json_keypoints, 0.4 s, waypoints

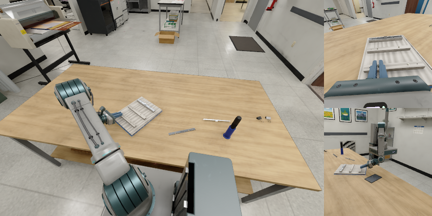R 349 -488 59, -48 -77 -41, -85 53 1, 6. Base. Head -80 47. Camera -63 71 785, 12 -67 -73, -98 -17 0
{"arm": {"points": [407.0, -395.6, 108.0, 360.2, -495.2, 58.4, 338.0, -481.5, 58.6]}, "base": [0.0, 0.0, 0.000], "head": [-1.395, 0.816]}

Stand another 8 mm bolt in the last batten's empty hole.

{"arm": {"points": [403.1, -402.4, 106.5, 353.7, -500.4, 56.8, 336.7, -489.8, 57.0]}}
